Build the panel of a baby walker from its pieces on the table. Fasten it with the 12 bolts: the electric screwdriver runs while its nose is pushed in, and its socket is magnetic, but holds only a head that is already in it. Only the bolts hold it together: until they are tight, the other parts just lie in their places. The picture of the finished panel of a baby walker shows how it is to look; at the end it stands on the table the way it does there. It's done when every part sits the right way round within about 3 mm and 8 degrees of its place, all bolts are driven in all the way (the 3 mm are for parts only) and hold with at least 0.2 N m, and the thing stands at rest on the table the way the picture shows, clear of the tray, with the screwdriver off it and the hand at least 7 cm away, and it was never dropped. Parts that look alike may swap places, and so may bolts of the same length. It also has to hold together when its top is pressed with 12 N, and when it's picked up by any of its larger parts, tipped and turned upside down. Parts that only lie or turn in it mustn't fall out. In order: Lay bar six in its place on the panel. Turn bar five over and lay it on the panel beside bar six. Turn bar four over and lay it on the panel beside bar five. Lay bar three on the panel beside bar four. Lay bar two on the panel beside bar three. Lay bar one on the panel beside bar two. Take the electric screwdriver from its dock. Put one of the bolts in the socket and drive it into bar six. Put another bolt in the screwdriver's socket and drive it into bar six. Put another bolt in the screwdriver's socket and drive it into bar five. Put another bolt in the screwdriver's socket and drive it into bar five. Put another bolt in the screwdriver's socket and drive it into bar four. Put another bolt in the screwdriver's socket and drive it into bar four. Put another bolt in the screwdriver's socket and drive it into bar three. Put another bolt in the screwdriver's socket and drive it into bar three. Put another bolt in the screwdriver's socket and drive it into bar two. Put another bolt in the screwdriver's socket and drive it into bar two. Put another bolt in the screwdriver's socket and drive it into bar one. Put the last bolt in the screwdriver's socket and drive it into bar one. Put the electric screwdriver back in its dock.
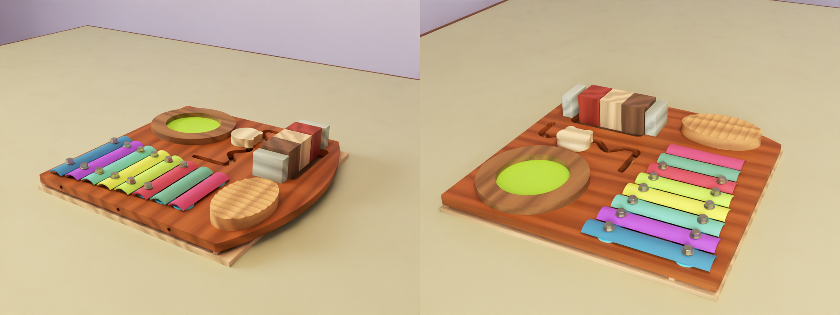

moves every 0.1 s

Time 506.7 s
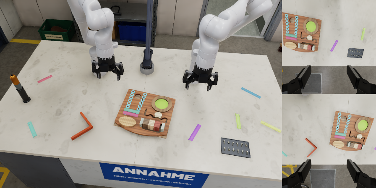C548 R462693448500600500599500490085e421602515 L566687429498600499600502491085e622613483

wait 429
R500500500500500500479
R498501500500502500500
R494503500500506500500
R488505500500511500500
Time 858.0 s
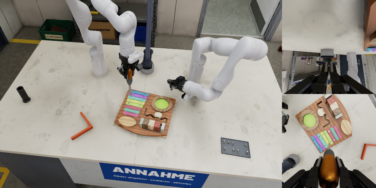C548 R487709475502600499428501431034e422603512 L547753504444542572422502437004e616644446

R543488525
R545493526e524505485
R544495526
R544495526
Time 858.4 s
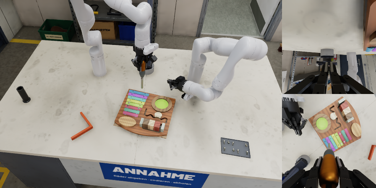C548 R505706486501600499427500431034e432605507 L547753504444542572422502438004e616644446

R544494526
R544494527
R544494527
R544495527
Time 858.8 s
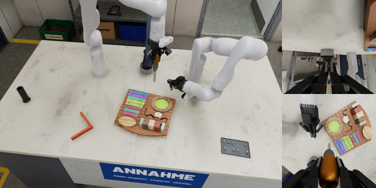C548 R523704497501600499428500431034e446608503 L547753504444542572422502438004e616644446

R543495526
R541495525
R533496519
R522498513e520508498
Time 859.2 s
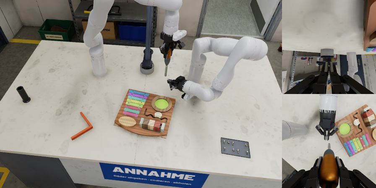C548 R540702507501600499428500431034e462613503 L547753504444542572422502438004e616644446

R511498506
R504498503
hold
hold
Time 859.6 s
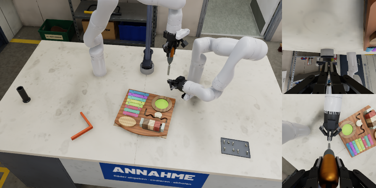C548 R543702509501600499428500431034e464614502 L547753504444542571422502437004e616644446

hold
R500499500
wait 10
R501501499
R501506498
R501511497
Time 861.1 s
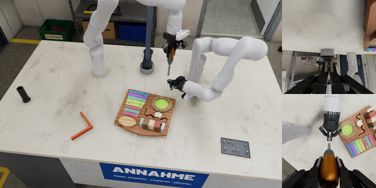C548 R543704508501600499428500431034e464614502 L547753504444542572422502437004e616644446

R501512497
R501510498
R501508499
R501505499
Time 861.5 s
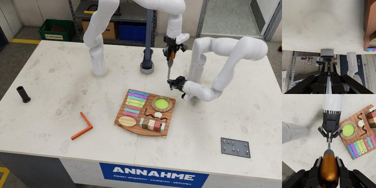C548 R544708508501600499428500431034e465615501 L547753504444542572422502437004e616644446

R500503500
R500503500
R500503500
R500504500
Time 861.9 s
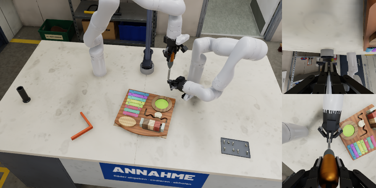C548 R544709508502600499428500431034e466616501 L547753504444542571422502437004e616644446

R500505500
R500506500
R500506500
R499506500
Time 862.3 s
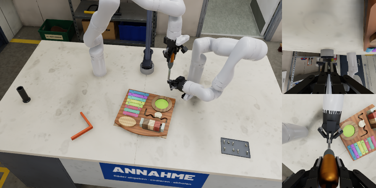C548 R544710508502600499428500431034e466616501 L547753504444542571422502437004e616644446

hold
hold
L500498500
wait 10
R499502500
R499500500 L500499500501500501514
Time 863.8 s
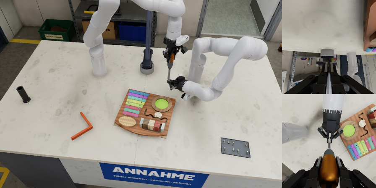C548 R544711508502600499428501431034e466616500 L547753504444542571422502437004e616644446

hold
L501500499500500500500
hold
hold
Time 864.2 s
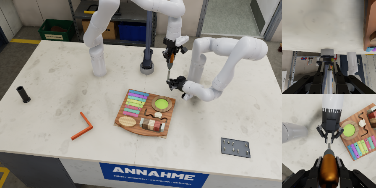C548 R543711507501600499428500431034e466616500 L547753504444542572422502438020e616644446

R500494499 L502499496
R498489498 L506496492500500500489
R488489490 L513493484500498499500
R476496479 L518492476501496496500
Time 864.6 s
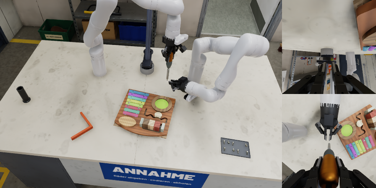C548 R542708506501600499428500431034e464615501 L550751500443542571423502437014e618641448

R466502469 L521494472502492493500
R462503468e466493492 L520499471502489490500
R461503467 L519502471503487489500
R461503466 L519502471503486488500
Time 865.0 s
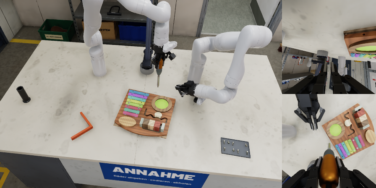C548 R525710491502600499428501431034e449611498 L560750487438548562436516425008e620635454

R461504466 L519503471502486488500
R461504467 L518503472502486488500
R461505467 L518502472503486488500
R462504467 L518502472503487489500
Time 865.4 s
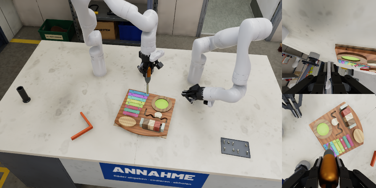C548 R508712476502600499428501431034e437609498 L568751475436557551457529414008e619629459

R467509471 L518503471502487489500
R474516476e484505490 L519503472502486488500
R483520486 L519502472502486488500
R493517493 L519503473503487488500
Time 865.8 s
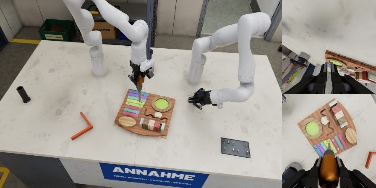C548 R499718468502600499428501431034e429611495 L575751465437566542478536409008e617626462

R499510499 L518503472503487488500
L518503472502486488500
L518503472502486488500
L519503472502486488500
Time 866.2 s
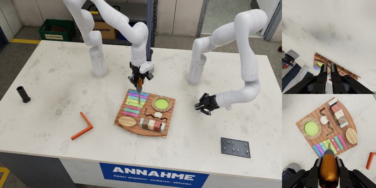C548 R498721468501600499428500431034e430611494 L584753452443576531506542409008e613623464

L519503472502486488500
L519502472502487488500
L519502472503487488500
L519502472503486488500e490499498
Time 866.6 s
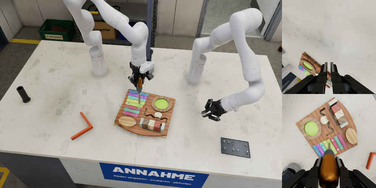C548 R498721468501600499428500431034e430611494 L592753440451584524532542415008e608622463

L519502472502486488500
L519503472502487488500
L519503472502487488500
L519503473503486488500
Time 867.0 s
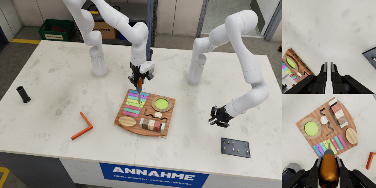C548 R498721468501600499428500431034e430611494 L600754429462591518555538425008e603623461

L520502472502486488500
L520502472502486488500
L519503472502487488500
L518503472503487488500
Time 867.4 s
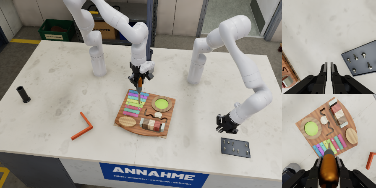C548 R498721468501600499428500431034e430611494 L607755418473595515572530438008e597627457

L519502472503486487500
L519502473502486487500
L519503473502487488500
L520503473502487488500
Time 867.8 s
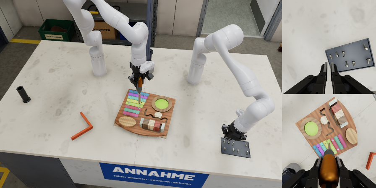C548 R498721468501600499428500431034e430611494 L616756405489598515589516458008e590634450

L519503473502487488500
L519502474502487488500
L516502479502489491500
L511502485501493494500
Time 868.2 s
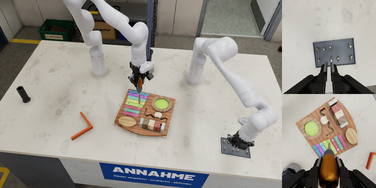C548 R498721468501600499428500431034e430611494 L623756395501598518597504474008e586644443

L506501492501496496500
hold
hold
hold
hold
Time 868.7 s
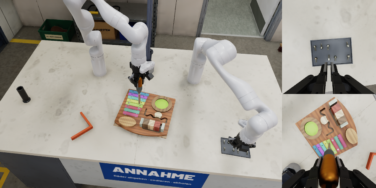C548 R498721468501600499428500431034e430611494 L624757394503598518597501476008e585647441

hold
hold
hold
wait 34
L500501500
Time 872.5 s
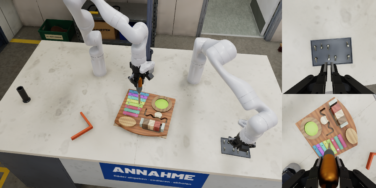C548 R498721468501600499428500431034e430611494 L624757394503598518597501476008e585646441

R501501499 L500503502
R503503497 L501507506
R502504498 L503512510
R501503499 L504517513
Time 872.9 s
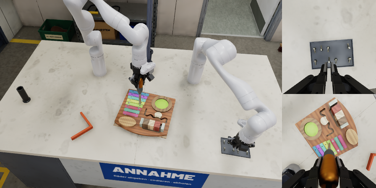C548 R499722467501600499428500431034e431612493 L624759396503598518597501476008e585646441

R500502500 L503518511
L502516507
R500500500 L501511503
R500501500 L501509502
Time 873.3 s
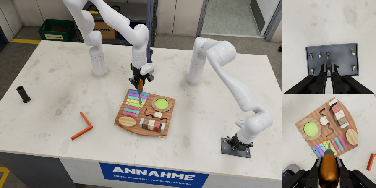C548 R499723467501600499428500431034e431612492 L625766400503598518597501476008e585648440

R500502500 L500507500
R500502500 L500505500500500500492
R500502500 L500503499
R500503500 L500501500
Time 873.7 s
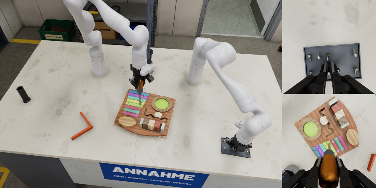C548 R499724467501600499428500431034e431612492 L625768400503598518597501476008e585649440

R500503500 L500497500
R500502500 L500491501
L500481500
R500500500 L500474500
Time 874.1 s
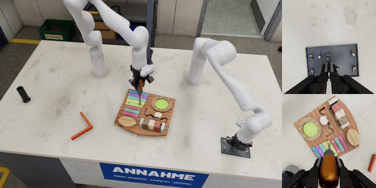C548 R499725467502600499428501431034e431613491 L625765400503598518597501476004e585647441

L500475499
L500482500
L500491500
L500496500
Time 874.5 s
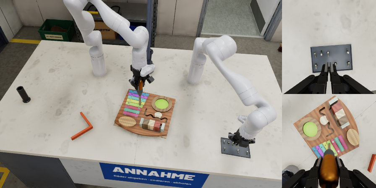C548 R499725467501600499428501431034e431613491 L625756400503598518597501476004e585643443

hold
hold
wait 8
R500501500
R500504500
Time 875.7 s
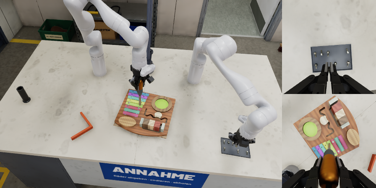C548 R499725467501600499428501431034e431613491 L625756400503598518597501476004e585643443

R500505500
R500505501
R499504501
hold
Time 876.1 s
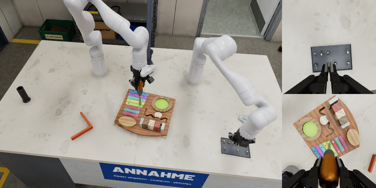C548 R499726467501600499428500431034e432613491 L625756400503598518597501476004e585643443

R499504500
hold
R500504500
hold
